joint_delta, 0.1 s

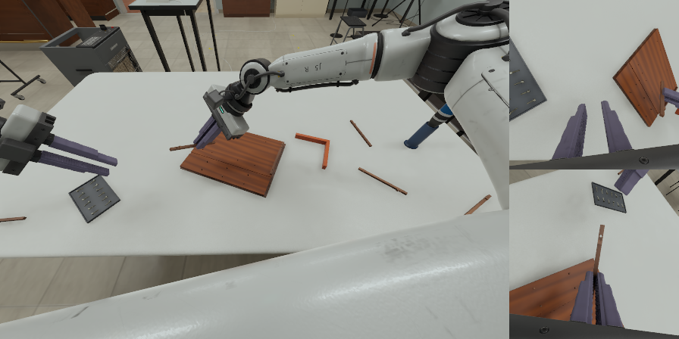R joints 98 23 -110 88 -63 35 -68, 522 71 120, 12 65 -75, 84 33 42, 6. L joints 90 72 -90 94 117 -74 -139, 473 306 135, 9 -51 -85, 37 -78 51, 26. Torso joints 294. Base. Head -12 55. Camera 141 -15 492, 56 -12 -82, -21 -98 0

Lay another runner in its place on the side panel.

R515492481489515514579495 L500513498463469459545500 B500500500 E500500
